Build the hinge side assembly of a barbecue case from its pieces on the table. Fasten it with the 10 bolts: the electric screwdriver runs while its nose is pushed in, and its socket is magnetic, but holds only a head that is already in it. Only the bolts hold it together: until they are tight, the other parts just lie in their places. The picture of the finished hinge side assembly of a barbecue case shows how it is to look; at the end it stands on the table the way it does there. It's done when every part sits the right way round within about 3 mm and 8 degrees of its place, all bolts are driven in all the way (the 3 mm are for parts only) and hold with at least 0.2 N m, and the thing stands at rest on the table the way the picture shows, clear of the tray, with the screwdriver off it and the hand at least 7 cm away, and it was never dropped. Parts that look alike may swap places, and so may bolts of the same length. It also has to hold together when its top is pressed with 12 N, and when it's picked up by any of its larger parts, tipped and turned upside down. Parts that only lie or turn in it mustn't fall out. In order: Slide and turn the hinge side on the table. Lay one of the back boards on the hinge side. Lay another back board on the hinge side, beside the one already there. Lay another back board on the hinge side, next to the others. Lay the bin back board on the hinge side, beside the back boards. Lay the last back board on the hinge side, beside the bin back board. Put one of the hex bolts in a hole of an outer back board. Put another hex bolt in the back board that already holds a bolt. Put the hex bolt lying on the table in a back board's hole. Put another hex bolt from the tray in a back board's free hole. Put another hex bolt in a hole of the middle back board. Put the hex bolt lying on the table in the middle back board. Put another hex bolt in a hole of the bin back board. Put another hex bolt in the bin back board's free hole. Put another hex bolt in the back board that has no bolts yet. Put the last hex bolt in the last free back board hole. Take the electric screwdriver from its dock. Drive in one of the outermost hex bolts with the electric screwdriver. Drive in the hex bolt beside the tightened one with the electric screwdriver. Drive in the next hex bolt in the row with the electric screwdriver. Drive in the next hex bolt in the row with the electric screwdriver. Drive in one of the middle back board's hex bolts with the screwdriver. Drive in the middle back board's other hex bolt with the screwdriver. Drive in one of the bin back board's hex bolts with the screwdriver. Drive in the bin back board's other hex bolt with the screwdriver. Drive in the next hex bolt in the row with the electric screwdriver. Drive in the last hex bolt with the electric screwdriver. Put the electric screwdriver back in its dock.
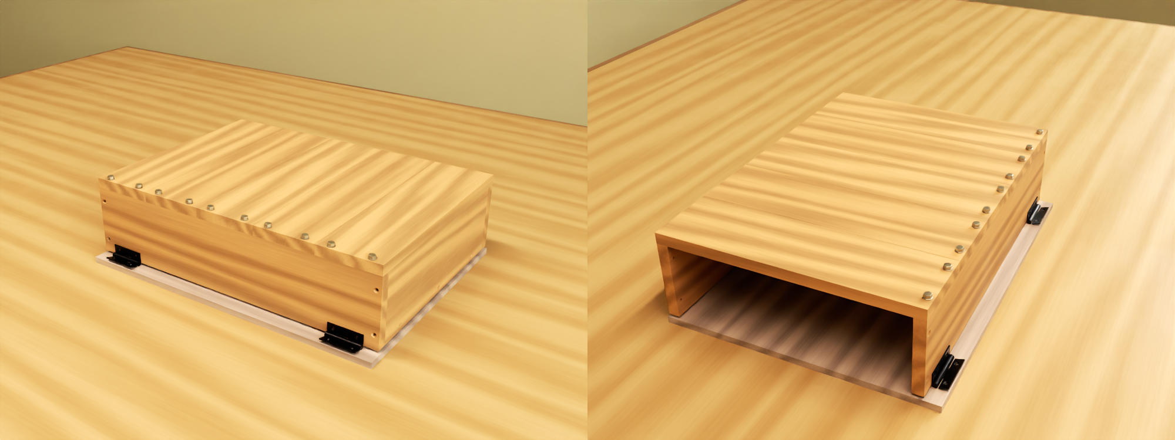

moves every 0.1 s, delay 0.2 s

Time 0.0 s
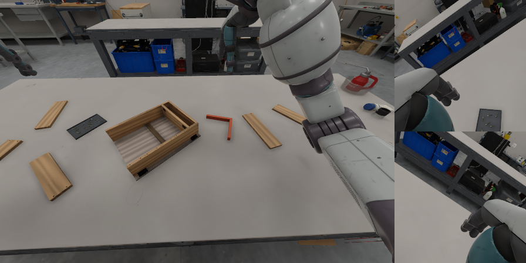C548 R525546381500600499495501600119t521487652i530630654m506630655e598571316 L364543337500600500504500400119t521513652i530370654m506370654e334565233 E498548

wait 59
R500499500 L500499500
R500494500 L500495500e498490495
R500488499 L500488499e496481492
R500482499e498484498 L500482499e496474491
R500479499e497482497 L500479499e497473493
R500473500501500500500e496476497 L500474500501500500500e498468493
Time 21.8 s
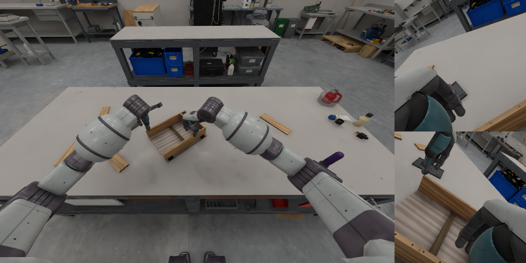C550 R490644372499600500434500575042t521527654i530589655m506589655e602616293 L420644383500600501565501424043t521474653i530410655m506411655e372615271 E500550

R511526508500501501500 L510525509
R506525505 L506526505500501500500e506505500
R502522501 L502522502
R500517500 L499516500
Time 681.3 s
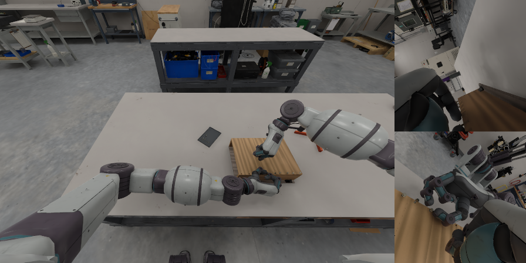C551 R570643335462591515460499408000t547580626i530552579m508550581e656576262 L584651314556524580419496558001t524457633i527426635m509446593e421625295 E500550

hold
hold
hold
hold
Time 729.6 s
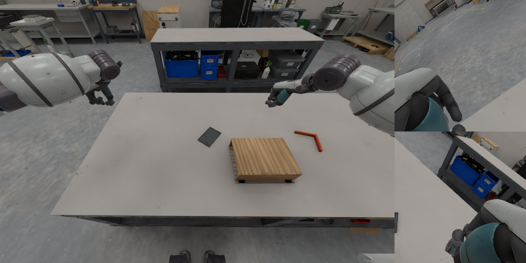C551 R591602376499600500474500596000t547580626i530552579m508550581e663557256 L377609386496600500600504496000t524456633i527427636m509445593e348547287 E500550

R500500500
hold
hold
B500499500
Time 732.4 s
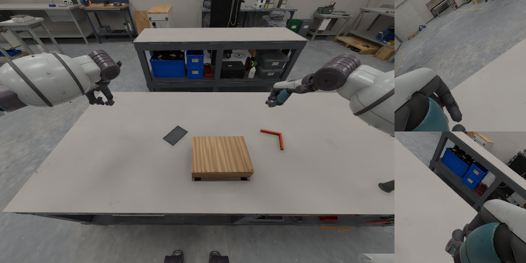C551 R591602376500600500473500596000t547580626i530552579m508550581e663557257 L377609386496600500600504495000t524456633i527427636m509445593e348547287 E500550

B498457500
B498458500
B498458500
B498459500
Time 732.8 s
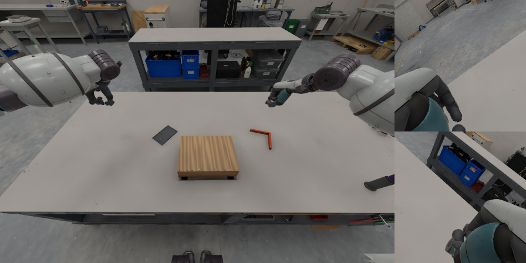C551 R591602376500600500473500596000t547580626i530552579m508550581e661557257 L376609386496600500600504495000t524456633i527427636m509445593e346547287 E500550

B498459500
B498460500
B498461499
B498463500
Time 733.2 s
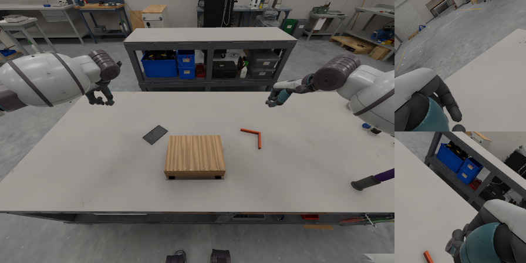C551 R591602376500600500473500596000t547580626i530552579m508550581e663557257 L377609386496600500600504495000t524456633i527427636m509445593e348547287 E500550

B498465500
B498466500
B498468499
B498469500
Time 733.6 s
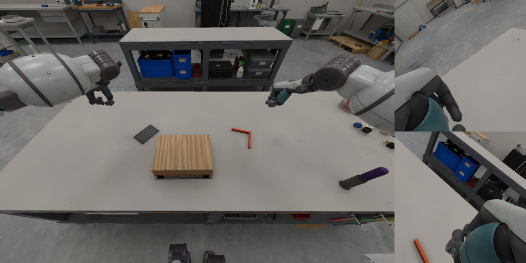C551 R591602376500600500473500596000t547580626i530552579m508550581e663557257 L377609386496600500600504495000t524456633i527427636m509445593e348547287 E500550

B499472500
B499474500
B499476500
B499478500
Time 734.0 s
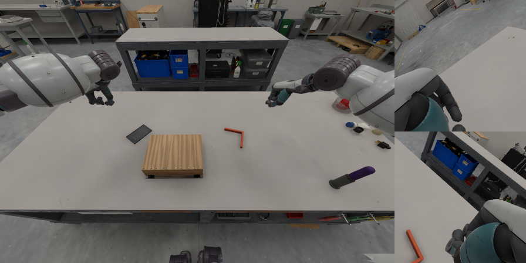C550 R591602376499600500473500596000t547580626i530552579m508550581e663557257 L376608387495600500600505495000t524456633i527427636m509445593e348547287 E500550

B499481500
B499483500
B499486500
B499488500
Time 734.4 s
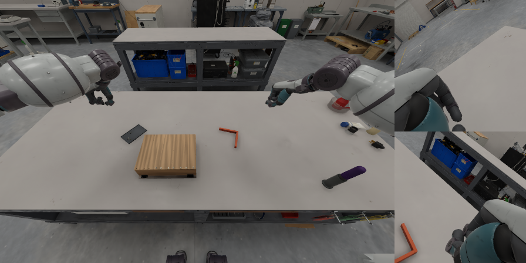C551 R591602376499600500473500596000t547580626i530552579m508550581e663557257 L376609386495600500600505495000t524456633i527427636m509445593e348547287 E500550

B499491500
B500494500
hold
hold
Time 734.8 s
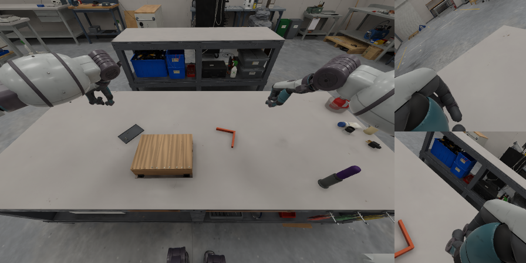C550 R591602376499600500473500596000t547580626i530552579m508550581e663557257 L376609386495600500600505495000t524456633i527427636m509445593e348547287 E500550

hold
hold
hold
hold
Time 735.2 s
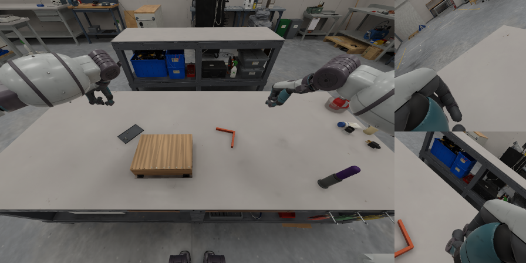C551 R591602376500600500473500596000t547580626i530552579m508550581e664557256 L377609386496600500600504495000t524456633i527427636m509445593e348547287 E500550

hold
hold
hold
hold
hold
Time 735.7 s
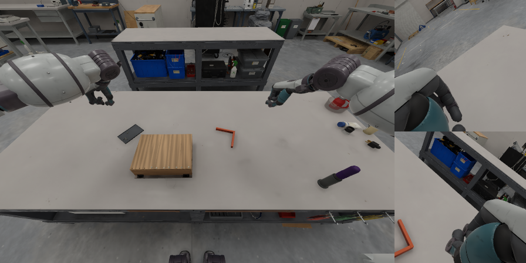C551 R591602376500600500473500596000t547580626i530552579m508550581e663557257 L377609386496600500600504495000t524456633i527427636m509445593e348547287 E500550

hold
hold
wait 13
L500504500
L499511500
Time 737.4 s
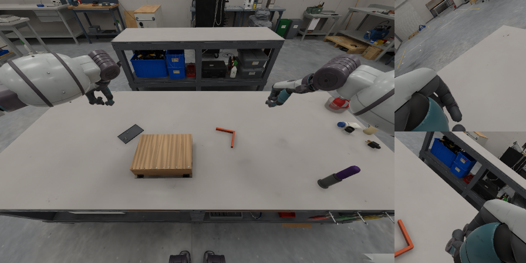C551 R591602376500600500473500596000t547580626i530552579m508550581e663557257 L377609386496600500600504495000t524456633i527427636m509445593e348547287 E500550

L499523500
L499534501
L499544501e504515503
L499548501
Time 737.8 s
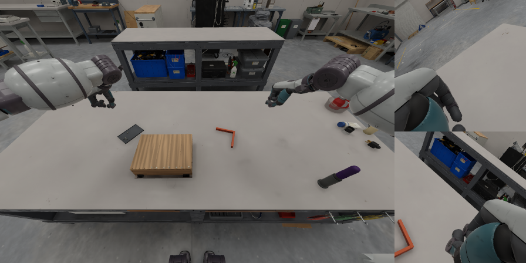C550 R591602376500600500473500596000t547580626i530552579m508550581e663557257 L376617387496600500600504495000t524456633i527427636m509445593e349550287 E500550

L498549501
L498548501e506517503
L498548501
L499548502
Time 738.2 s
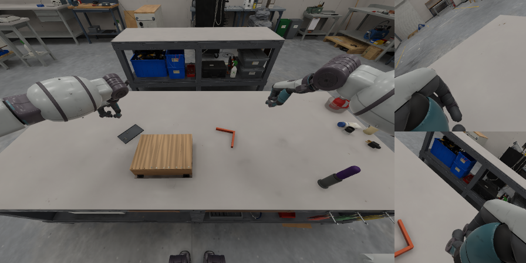C551 R591602376500600500473500596000t547580626i530552579m508550581e663557256 L376637387496600499600504495000t524456633i527427636m509445593e351557288 E500550

L499549501e508519505
L498546501
L498538501
L499527501
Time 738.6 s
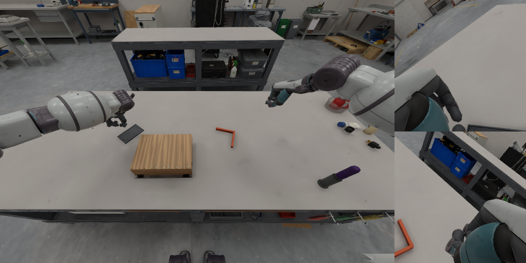C551 R591602376500600500473500596000t547580626i530552579m508550581e663557256 L375656387496600500600504495000t524456633i527427636m509445593e355565290 E500550

L500515500
L500506500
hold
hold
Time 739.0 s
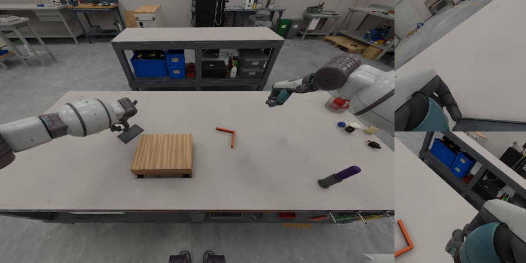C551 R591602376500600500473500596000t547580626i530552579m508550581e663557256 L375664388496600500600504496000t524456633i527427636m509445593e356568291 E500550

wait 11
L501502501
L502506504500500502500
L504512508500501503500
L506516511500502505500e516507514
